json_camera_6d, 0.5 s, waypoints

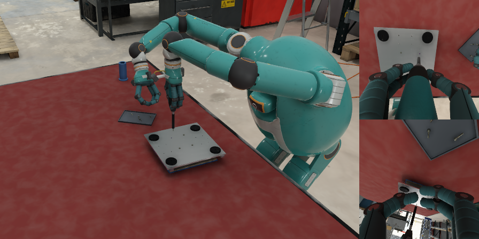R -123 -57 1655, 22 97 -7, 71 -11 70, 2, tips 0 -10 130, 12 9 131, -12 9 131. L -25 -62 1485, -1 86 51, -41 -47 78, 22, tips 0 20 145, 12 -18 146, -12 -20 146. Base. Camera 913, 2 -86 -52
{"right": {"position": [-0.123, -0.057, 1.655], "rotation": [-0.674, 0.206, 0.709, 0.705, -0.106, 0.701], "gripper": 0.002, "thumb": [0.000, -0.010, 0.130], "index": [0.012, 0.009, 0.131], "middle": [-0.012, 0.009, 0.131]}, "left": {"position": [-0.025, -0.062, 1.485], "rotation": [-0.910, 0.206, -0.360, -0.415, -0.471, 0.779], "gripper": 0.022, "thumb": [0.000, 0.020, 0.145], "index": [0.012, -0.018, 0.146], "middle": [-0.012, -0.020, 0.146]}, "base": [0.000, 0.000, 0.000]}

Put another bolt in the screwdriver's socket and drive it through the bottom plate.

{"right": {"position": [-0.187, -0.049, 1.730], "rotation": [0.056, -0.355, 0.933, 0.997, -0.022, -0.069], "gripper": 0.006, "thumb": [0.000, -0.012, 0.130], "index": [0.012, 0.011, 0.131], "middle": [-0.012, 0.011, 0.131]}, "left": {"position": [-0.026, -0.041, 1.499], "rotation": [-0.946, 0.151, -0.286, -0.323, -0.484, 0.813], "gripper": 0.007, "thumb": [0.000, -0.013, 0.127], "index": [0.012, 0.005, 0.135], "middle": [-0.012, 0.007, 0.133]}, "base": [0.000, 0.000, 0.000]}
